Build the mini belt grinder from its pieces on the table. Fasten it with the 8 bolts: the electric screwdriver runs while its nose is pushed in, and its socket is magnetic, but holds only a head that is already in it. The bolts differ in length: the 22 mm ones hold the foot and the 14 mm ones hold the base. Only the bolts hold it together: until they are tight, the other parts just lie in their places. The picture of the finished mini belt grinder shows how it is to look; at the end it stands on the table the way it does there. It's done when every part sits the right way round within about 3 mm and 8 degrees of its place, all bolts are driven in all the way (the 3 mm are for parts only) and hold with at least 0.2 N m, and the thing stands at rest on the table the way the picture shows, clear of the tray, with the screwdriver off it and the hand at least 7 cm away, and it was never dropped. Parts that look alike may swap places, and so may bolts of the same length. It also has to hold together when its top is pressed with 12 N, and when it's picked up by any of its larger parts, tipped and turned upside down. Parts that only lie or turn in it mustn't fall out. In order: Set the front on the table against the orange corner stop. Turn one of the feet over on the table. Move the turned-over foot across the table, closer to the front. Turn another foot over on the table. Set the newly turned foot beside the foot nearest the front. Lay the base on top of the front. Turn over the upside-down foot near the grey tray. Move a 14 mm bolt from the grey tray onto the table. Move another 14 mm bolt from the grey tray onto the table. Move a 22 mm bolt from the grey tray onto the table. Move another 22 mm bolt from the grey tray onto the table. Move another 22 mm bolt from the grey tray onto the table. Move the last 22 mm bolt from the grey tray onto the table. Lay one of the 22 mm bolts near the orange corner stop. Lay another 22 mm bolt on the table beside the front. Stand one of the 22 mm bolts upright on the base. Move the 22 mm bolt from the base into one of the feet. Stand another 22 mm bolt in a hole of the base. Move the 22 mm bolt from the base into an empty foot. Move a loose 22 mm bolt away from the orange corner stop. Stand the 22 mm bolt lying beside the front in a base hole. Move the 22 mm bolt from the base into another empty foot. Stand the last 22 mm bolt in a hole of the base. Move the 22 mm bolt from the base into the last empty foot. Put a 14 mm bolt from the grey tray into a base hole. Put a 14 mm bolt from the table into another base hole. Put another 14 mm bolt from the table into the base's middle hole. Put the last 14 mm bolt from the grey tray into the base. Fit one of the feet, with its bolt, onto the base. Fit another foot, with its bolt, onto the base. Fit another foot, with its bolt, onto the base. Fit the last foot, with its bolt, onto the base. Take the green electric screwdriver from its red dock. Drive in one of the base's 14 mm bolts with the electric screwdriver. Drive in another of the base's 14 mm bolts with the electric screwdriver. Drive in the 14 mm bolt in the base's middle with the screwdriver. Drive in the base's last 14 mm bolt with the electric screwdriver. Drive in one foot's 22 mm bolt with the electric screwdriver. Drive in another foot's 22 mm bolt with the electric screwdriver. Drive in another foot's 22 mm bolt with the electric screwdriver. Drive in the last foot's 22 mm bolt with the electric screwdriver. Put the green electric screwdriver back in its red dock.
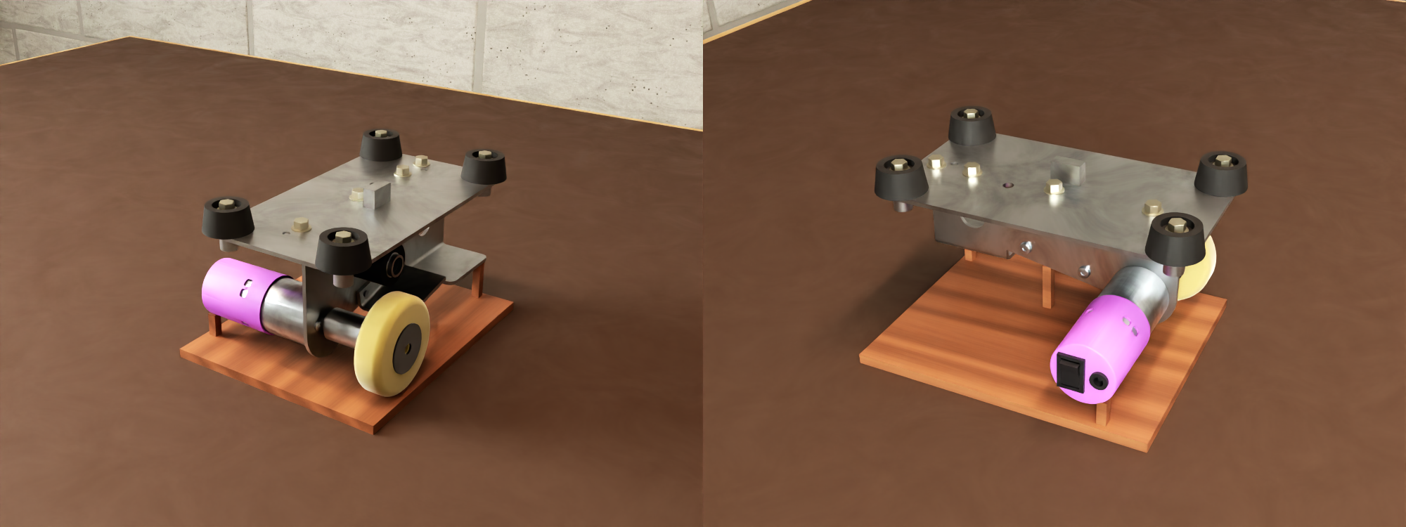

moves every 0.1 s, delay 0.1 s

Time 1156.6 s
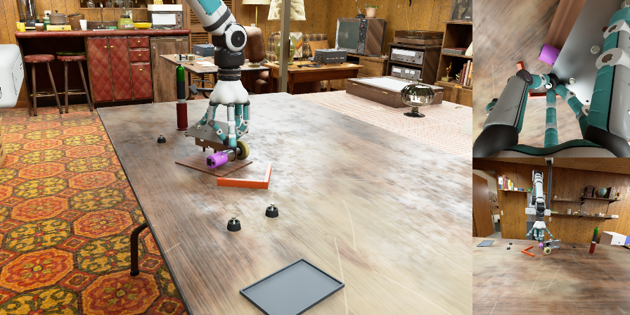C520 R494583515500600500591500540015t500483646i610464632m508512646r491512646l391465633e436448473

Rt500494500i502500498m505506500r495507501l497499497
Rt500490501i503499497m507510501r493509501
Rt500490501i503499497m507509501r494508501l494498494
Rt500494501
